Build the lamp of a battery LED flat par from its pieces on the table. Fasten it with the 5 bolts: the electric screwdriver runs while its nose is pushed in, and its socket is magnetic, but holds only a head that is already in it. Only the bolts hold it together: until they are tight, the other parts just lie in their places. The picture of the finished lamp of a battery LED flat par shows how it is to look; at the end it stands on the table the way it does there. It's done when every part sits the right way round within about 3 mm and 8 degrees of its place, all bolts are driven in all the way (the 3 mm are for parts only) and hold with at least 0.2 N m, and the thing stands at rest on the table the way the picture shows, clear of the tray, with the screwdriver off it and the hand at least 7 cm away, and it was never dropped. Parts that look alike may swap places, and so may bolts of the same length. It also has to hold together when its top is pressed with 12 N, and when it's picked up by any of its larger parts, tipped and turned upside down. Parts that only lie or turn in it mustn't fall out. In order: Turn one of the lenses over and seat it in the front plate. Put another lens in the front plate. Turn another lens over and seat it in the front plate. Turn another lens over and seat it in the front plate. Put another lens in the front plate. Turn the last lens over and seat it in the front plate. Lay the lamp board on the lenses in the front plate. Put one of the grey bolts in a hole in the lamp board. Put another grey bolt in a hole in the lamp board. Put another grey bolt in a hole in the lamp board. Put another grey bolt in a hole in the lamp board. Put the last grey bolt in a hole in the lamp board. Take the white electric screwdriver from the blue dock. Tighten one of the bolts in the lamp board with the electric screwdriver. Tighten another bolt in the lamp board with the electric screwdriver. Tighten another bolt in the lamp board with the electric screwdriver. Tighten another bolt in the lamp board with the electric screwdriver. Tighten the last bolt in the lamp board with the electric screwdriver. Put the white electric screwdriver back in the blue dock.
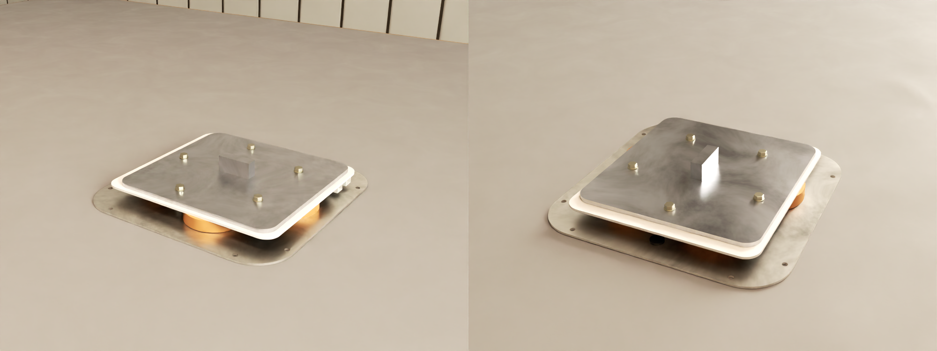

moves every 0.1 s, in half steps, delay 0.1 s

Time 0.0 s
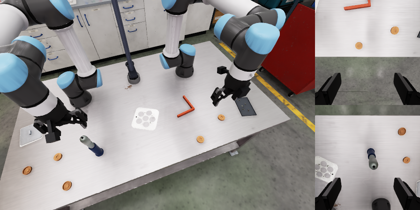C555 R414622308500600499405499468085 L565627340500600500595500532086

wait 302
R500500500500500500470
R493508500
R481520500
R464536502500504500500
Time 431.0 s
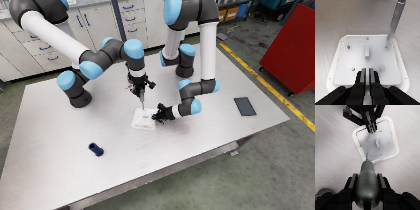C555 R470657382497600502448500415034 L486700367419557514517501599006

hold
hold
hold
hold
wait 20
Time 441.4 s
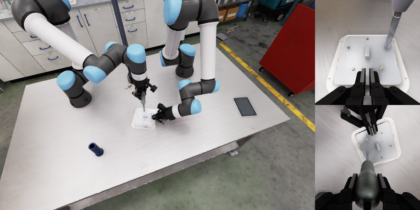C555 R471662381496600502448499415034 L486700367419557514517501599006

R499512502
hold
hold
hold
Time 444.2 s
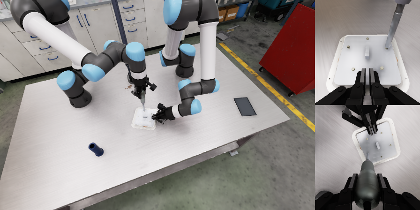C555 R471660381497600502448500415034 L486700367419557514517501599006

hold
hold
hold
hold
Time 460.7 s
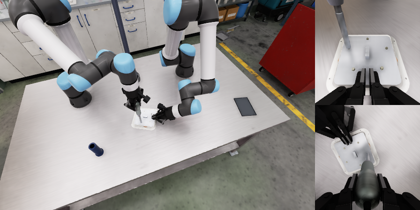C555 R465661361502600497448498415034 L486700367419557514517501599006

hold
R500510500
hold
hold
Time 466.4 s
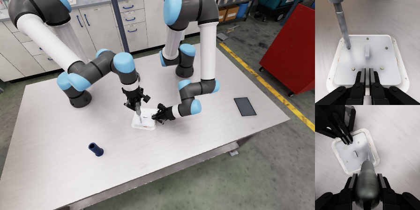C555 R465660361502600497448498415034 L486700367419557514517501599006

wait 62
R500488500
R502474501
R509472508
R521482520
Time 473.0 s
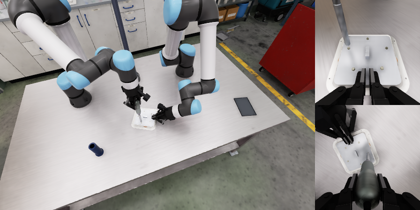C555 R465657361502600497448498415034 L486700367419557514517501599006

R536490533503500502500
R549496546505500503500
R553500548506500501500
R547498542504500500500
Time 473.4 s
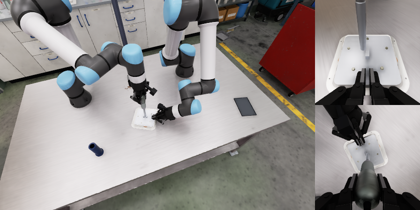C555 R474655370500600499448499415034 L486700367419557514517501599006

R535502531
R520510517503500499500
R508512507
hold
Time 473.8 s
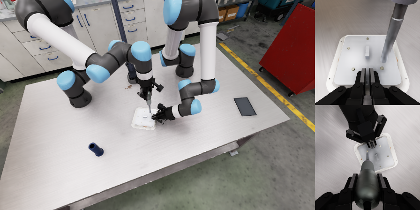C555 R480657375500600501447501415034 L486700367419557514517501599006

R500500500
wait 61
R501500498
R506502494
R509506494
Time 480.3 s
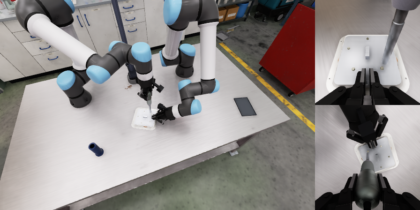C555 R480657375500600501447501415034 L486700367419557514517501599006

R508508495
R503508499
R500506500
R500504500
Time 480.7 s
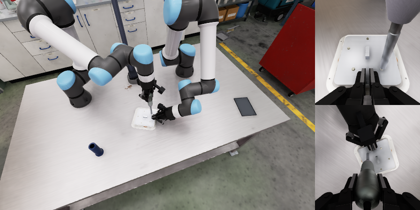C555 R482659374500600501447501415034 L486700367419557514517501599006

R500502500
R500502500
hold
hold
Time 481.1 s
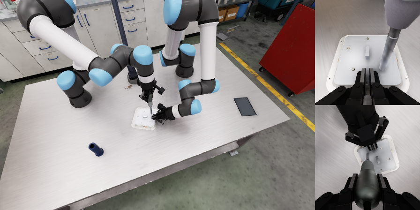C555 R482660374500600501447501415034 L486700367419557514517501599006

hold
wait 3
R500500500
R500506500
R500512500
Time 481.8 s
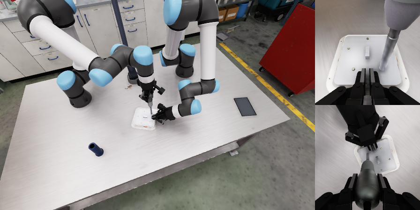C555 R482660374500600501447501415034 L486700367419557514517501599006

R500514500
hold
hold
R499510502
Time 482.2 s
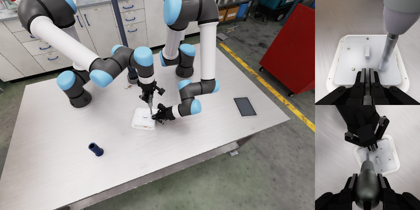C555 R482661374500600501447501415034 L486700367419557514517501599006

R499512502
hold
R499512502 L500512504
hold
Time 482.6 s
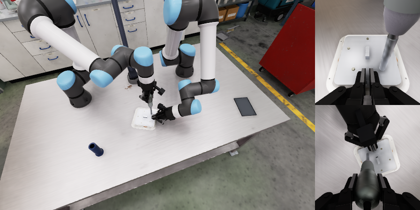C555 R482661375500600501447501415034 L486700367419557514517501599006

hold
hold
R499512502
hold
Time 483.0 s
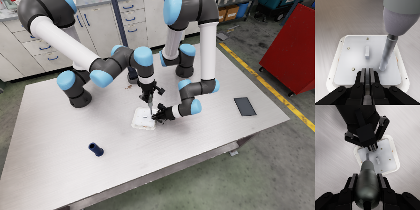C555 R482662375500600501448501415034 L486700367419556513517501599006

R499512502
hold
hold
R499514502
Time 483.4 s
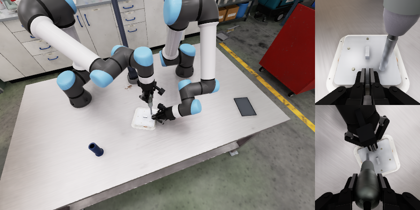C555 R482662375500600501448501415034 L486700367419556513517501599006

hold
R499512502
hold
hold
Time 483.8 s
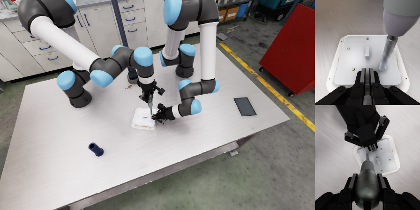C555 R482662375500600501448501415034 L486700367419556513517501599006

hold
R499512502
hold
R500514500
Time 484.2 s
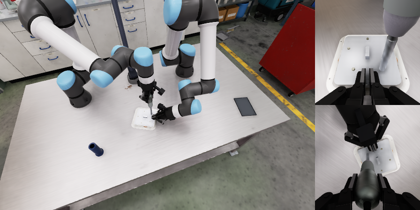C555 R482662375500600501448501415034 L486700367419556513517501599006

hold
R499512502
hold
hold
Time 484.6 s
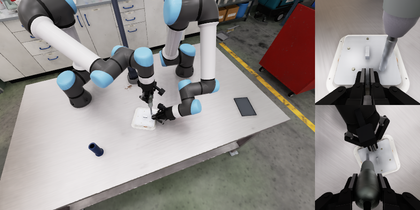C555 R482662375500600501447501415034 L486700367419556513517501599006

hold
R499512502
hold
hold
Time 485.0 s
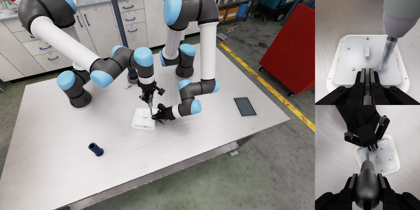C555 R482662375500600501448501415034 L486700367419556513517501599006

R500512500
hold
R497514501
hold
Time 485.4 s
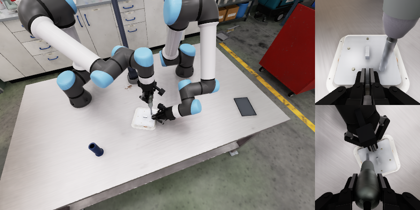C555 R482662375500600501448501415034 L486700367419556513517501599006

R499512502
hold
hold
hold
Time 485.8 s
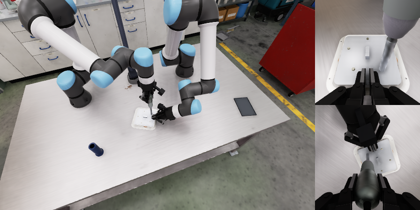C555 R482662375500600501448501414034 L486700367419556513517501599006

hold
R499514502
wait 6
R500510500
R500504500
R498500499
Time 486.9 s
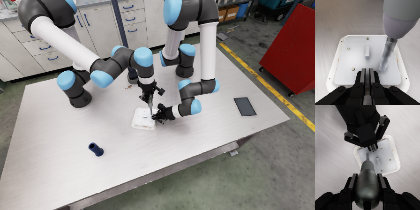C555 R482662375500600501448501415034 L486700367419556513517501599006

R497498501
R499496502
R499492502
R500490500
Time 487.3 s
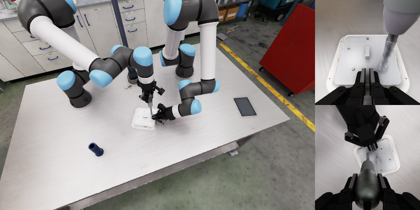C555 R482661375501600501447501415034 L486700367419556513517501599006

R500490500
L500510504
hold
hold
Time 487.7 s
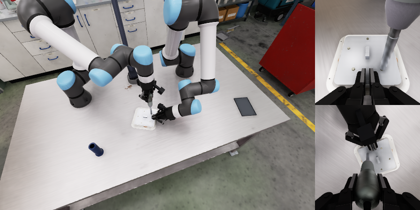C555 R482660375500600501447501415034 L486700367419557514517501599006

L498512503
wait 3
R500498500
R500484500
R498468499
R489448491
R477438484 L500510504
R457442467 L501500503
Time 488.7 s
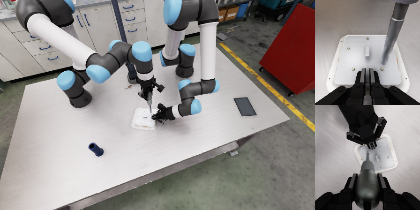C555 R481654374501600501447501415034 L486700367419557514517501599006

R437456450 L502486504501500498540
R426466441 L514466499501500498540
R422472439499500502500 L530450493498500499539
R421476438 L551448489
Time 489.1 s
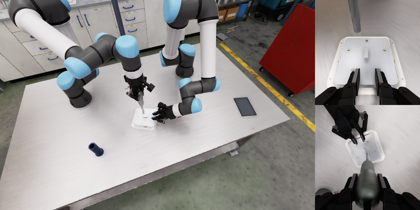C555 R468644364501600502448502415034 L487697368419557514517500599042

R421476438 L567452487
R421476438497500501500 L575458485
R419476437 L578458484
R419476437 L569462486
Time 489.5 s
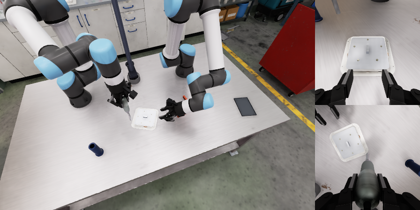C555 R451638351501600501448501415034 L500686365419557513516502599050

R421478438 L559468487
R422478439 L543478491
R422476436 L529486494
R421476438 L515492498
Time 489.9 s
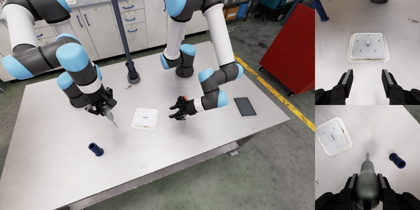C555 R434634337501600500448501415034 L513679363419557513516501599050

R421476438499500502500
R424476440
R429478443
R442492453
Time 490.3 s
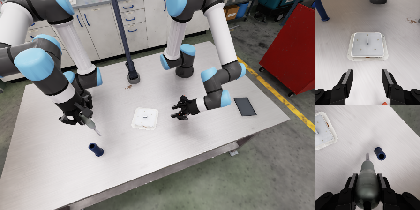C555 R417628323501600500448501415034 L515678362419557513517501599050

R456506464499500502500
R473520479
R489526491
R498518496
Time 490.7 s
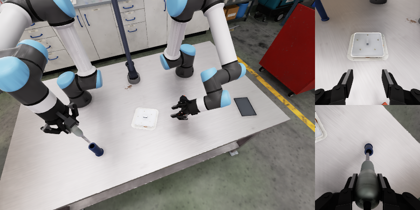C555 R407629315501600500448500415034 L515678362419557513517501599050

R500506500
hold
R500498500
hold
